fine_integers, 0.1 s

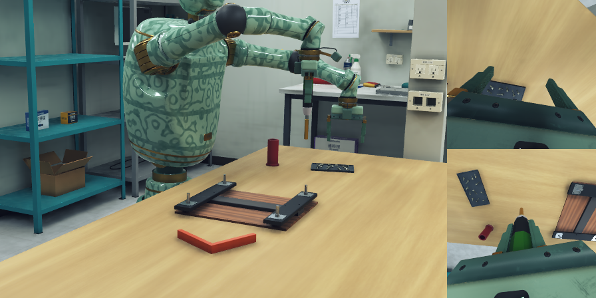R 528 -42 269, 0 0 -100, 34 -94 0, 30. L 562 315 88, 0 0 -100, 96 26 0, 110. Base. Camera 1147 -1935 502, -42 88 -20, 90 44 2
52796,-4227,26911,30930,5365,36,2963,56217,31507,8766,19073,24947,-76,10998,0,0,0

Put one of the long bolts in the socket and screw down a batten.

52785,-4402,27003,30966,5370,50,48,56204,31368,8830,19082,24960,-40,10998,-100,-4630,-36
